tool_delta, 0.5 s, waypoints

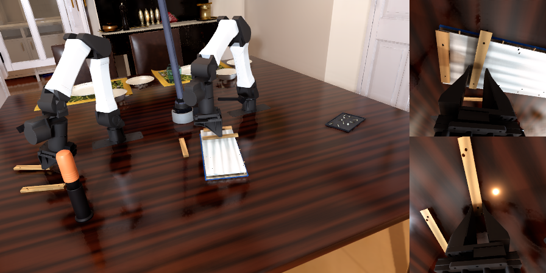R -590 522 866, -30 95 4, 9 -2 100, 18. L 21 501 991, 0 100 0, 7 0 -100, 32. Camera 542, -3 46 89, 100 7 0

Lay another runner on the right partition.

R482471452532493517490 L480497476510488467502
